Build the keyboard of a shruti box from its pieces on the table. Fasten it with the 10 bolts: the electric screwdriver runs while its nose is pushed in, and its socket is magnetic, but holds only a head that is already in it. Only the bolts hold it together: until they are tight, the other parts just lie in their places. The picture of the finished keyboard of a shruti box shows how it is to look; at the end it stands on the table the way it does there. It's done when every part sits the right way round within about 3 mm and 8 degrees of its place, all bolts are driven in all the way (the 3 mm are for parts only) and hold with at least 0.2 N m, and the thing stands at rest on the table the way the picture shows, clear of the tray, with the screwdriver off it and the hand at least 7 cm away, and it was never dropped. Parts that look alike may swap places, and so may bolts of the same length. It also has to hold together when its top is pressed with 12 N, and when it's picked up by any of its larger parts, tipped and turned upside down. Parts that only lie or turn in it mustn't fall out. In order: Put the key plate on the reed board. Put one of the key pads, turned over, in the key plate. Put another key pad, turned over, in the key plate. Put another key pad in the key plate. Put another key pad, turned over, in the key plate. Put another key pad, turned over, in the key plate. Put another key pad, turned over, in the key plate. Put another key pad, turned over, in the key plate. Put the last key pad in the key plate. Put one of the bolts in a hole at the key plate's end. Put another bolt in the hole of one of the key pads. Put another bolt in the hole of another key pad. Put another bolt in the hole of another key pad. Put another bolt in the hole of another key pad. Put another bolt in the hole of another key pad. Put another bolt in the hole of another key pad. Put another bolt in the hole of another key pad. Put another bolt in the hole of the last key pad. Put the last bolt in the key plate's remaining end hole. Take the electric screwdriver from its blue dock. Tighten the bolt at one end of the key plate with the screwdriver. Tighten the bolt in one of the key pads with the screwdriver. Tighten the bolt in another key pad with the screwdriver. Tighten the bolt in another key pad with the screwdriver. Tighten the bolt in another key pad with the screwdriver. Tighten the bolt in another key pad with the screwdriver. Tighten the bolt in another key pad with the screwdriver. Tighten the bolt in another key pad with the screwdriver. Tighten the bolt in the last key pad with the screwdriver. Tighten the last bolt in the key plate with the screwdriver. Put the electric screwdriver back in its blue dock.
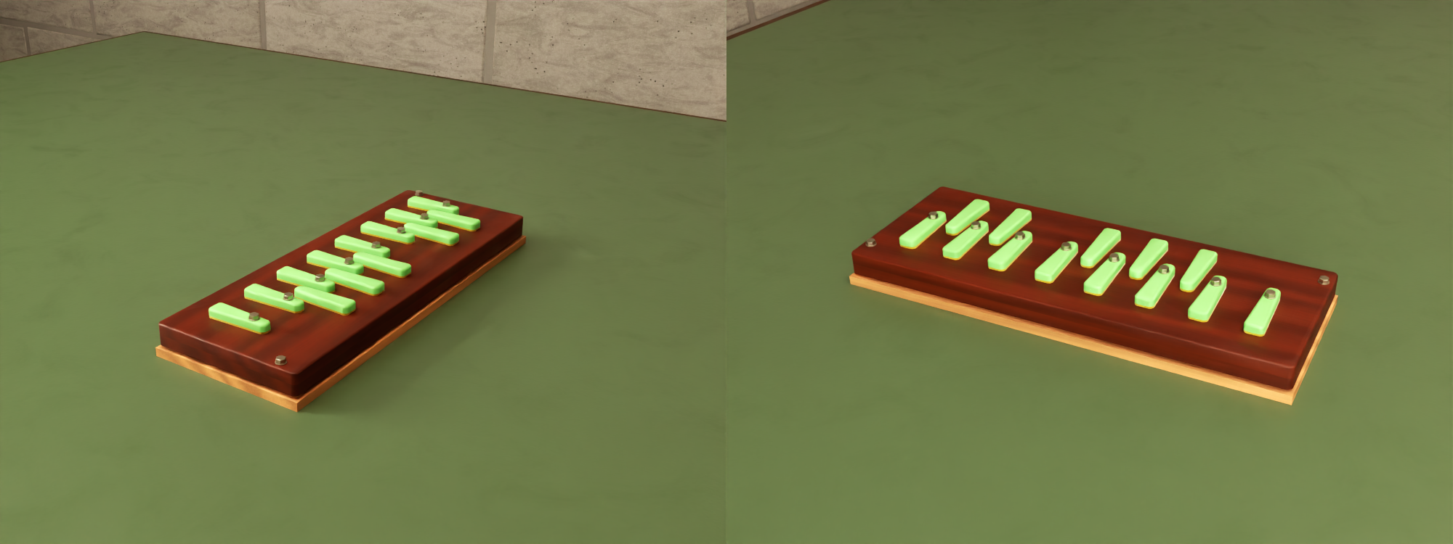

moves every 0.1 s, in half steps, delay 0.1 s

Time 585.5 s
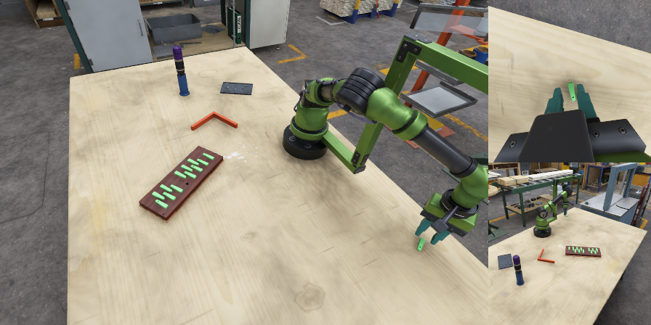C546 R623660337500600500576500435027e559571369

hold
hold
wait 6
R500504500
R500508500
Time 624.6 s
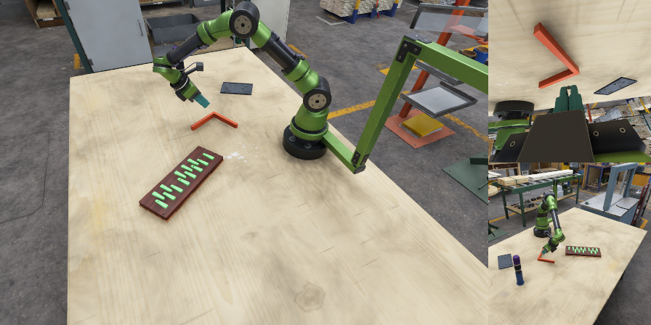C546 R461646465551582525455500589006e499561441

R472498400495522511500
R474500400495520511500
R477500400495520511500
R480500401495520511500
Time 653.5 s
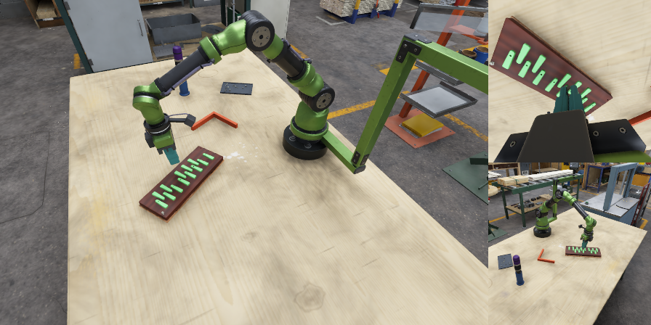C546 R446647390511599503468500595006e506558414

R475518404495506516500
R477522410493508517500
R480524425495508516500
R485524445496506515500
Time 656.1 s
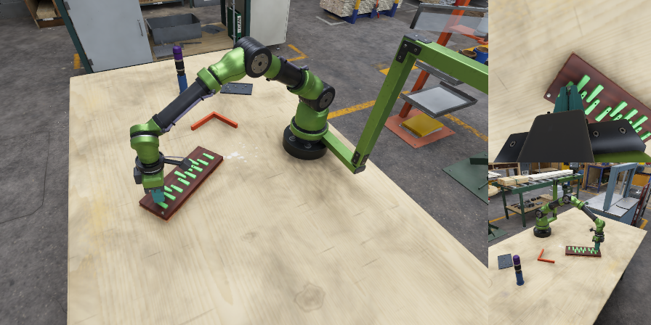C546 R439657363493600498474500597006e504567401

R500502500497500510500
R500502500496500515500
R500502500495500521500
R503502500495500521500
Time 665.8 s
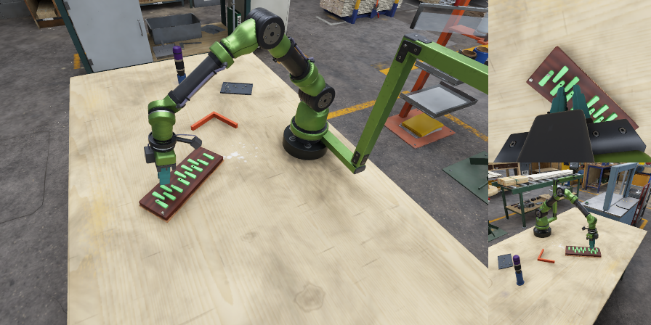C546 R441649377485599494457499590015e511555410

R516488597514472478503
R516492600515474479500
R514494601513474481500
R517496601514476482500
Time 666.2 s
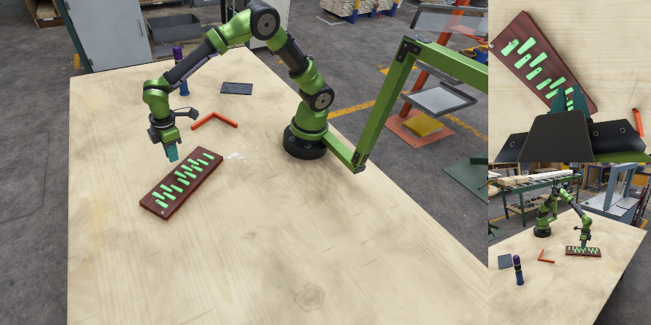C546 R444646398501600501440500580015e509553419

R519496602514476482503
R519496602515476484494
R518498603515478487500
R518500600515478487500
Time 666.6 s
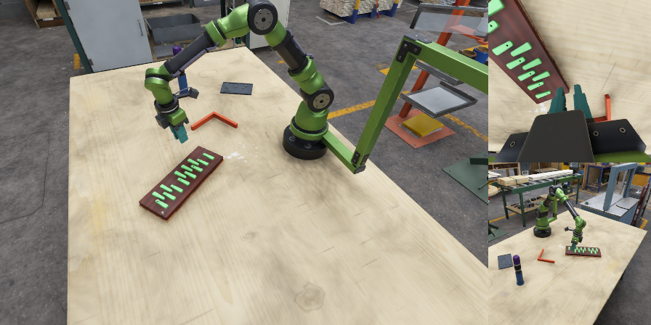C546 R448645419512598513427500568018e509552425

R520500599515478487504
R523500600516478488500
R526502600517478490500
R529504598517478490500
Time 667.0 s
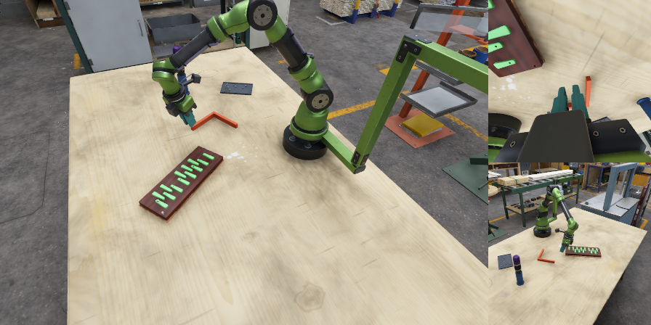C546 R453645441517595526417500555012e509551430

R529504598517480490500
R530504597519480492500
R530506597519478492500
R532506595517478493500
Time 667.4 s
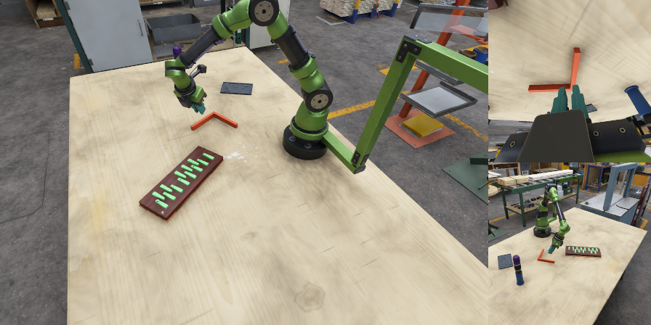C546 R459646462518590540409500542012e511550433

R534506594517480493500
R536506595520478493500
R538508591521476495500
R541510591521476495500
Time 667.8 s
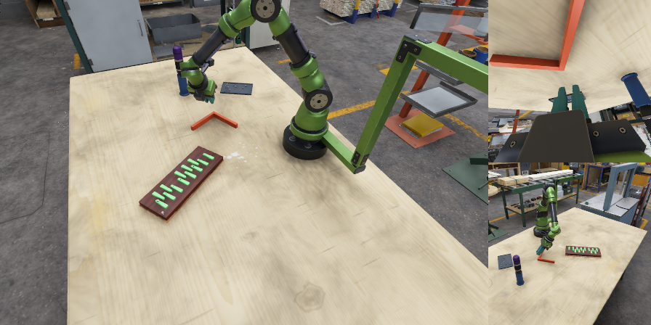C546 R467648484514581557403500524012e514548436

R541512591522476496500
R543514590523476498500
R542518586524474500500
R540522579524472500500
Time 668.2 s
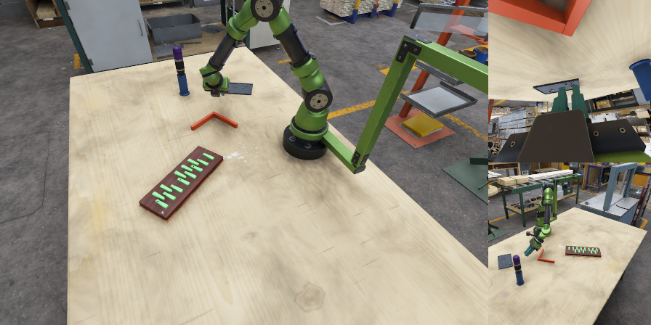C546 R477651504504570571400500506012e513548437

R536524570524474500500e466526495
R527522554520478500500
R520522538516482501500
R511518522510488500500
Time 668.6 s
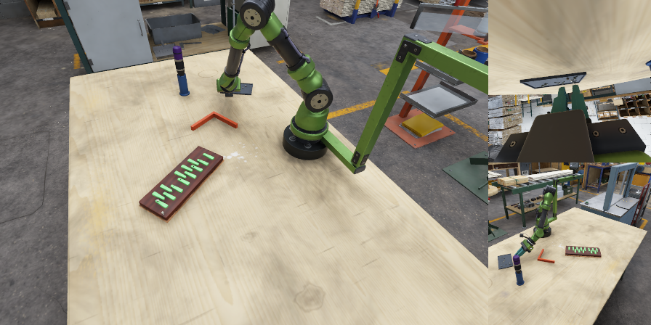C546 R483656516492559580401500489012e506554437

R504512512506494501500
hold
hold
R500500500
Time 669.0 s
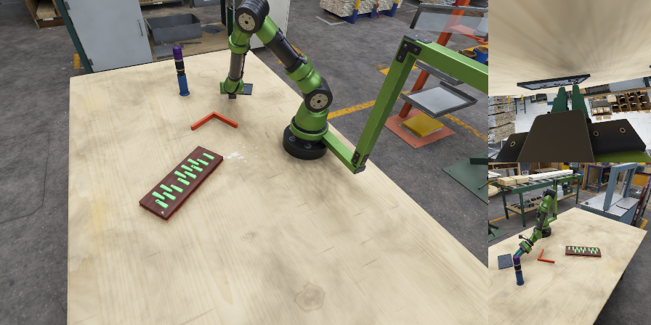C546 R483658517489557581401500487012e504555438

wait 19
R499500506
R497502517
R498504531
R496508545
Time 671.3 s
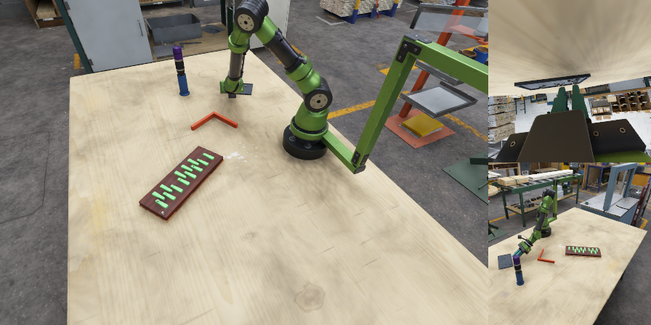C546 R483658521489557581401500487012e503557441

R494508549
R495512538
R496514522
R499514508
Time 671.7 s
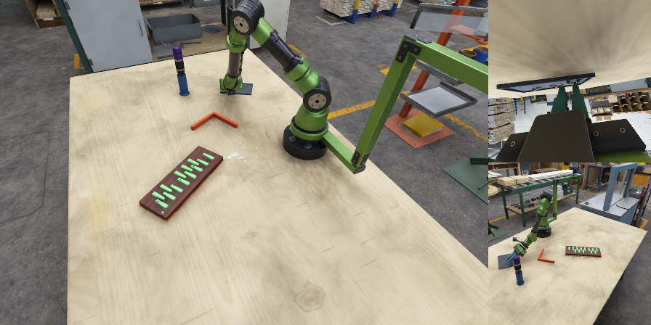C546 R482660529489557581401500487012e501559445

R500512503
R500508500
R500506500500500500488
hold
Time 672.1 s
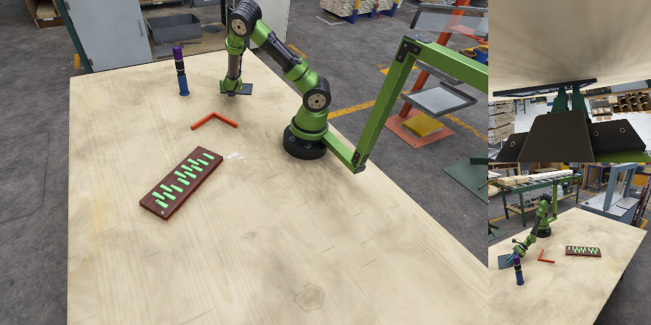C546 R482663529489557581401500487012e500561447

hold
hold
hold
hold
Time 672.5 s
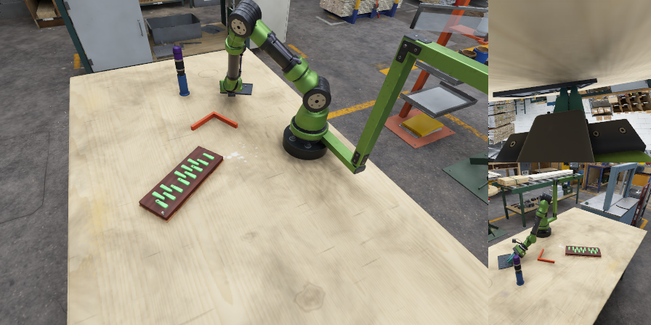C546 R482663529489557581401500487006e500561447

hold
hold
hold
hold
hold
Re505496511
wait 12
R500500500
R500498500
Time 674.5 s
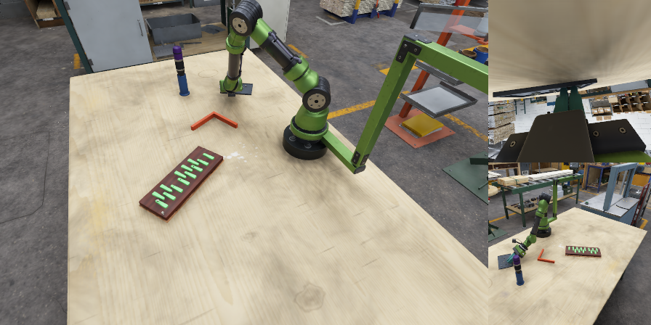C546 R482663529489557581401500487006e500561448

R499492496
R496480491497498500500
R489468478494496499500
R482456461489496498500
